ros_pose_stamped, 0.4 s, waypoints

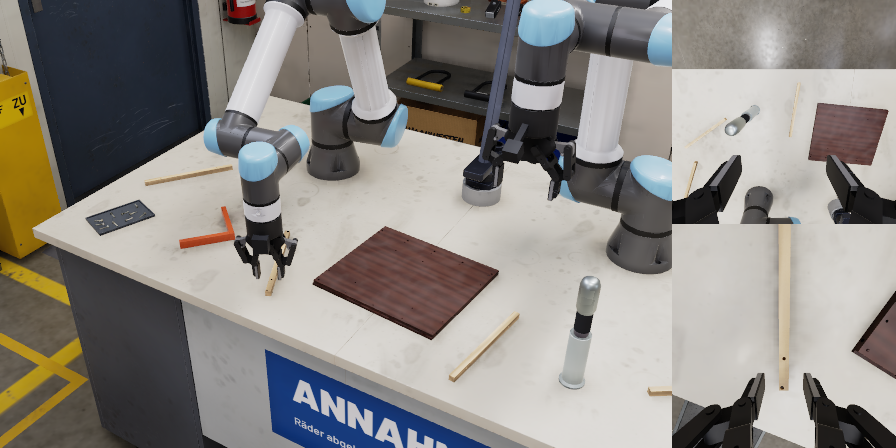R 604 -236 54, -5 -2 -100, -43 90 0, 42. L 568 290 396, 0 0 -100, 0 -100 0, 85. Camera 1658 630 1026, -71 -46 -54, -54 84 -2
right_pose: {position: {x: 0.6038, y: -0.2360, z: 0.0542}, orientation: {x: 0.223, y: -0.974, z: 0.005, w: 0.029}}
right_gripper: {position: 0.0422}
left_pose: {position: {x: 0.5678, y: 0.2900, z: 0.3964}, orientation: {x: 1.000, y: 0.000, z: -0.001, w: 0.002}}
left_gripper: {position: 0.0854}

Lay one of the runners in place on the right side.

right_pose: {position: {x: 0.6064, y: -0.2347, z: 0.0280}, orientation: {x: 0.223, y: -0.975, z: -0.001, w: -0.001}}
left_pose: {position: {x: 0.5679, y: 0.2898, z: 0.3965}, orientation: {x: 1.000, y: 0.000, z: -0.001, w: 0.001}}
